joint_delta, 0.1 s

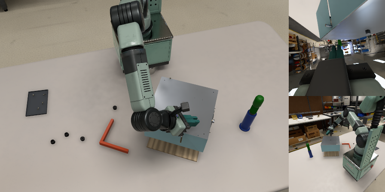R joints 19 59 15 71 42 77 53, 569 38 247, -11 83 -55, -99 -13 0, 5. Camera 1046 -285 1085, -60 17 -78, 27 96 0

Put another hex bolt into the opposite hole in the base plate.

R498502501498501499501496
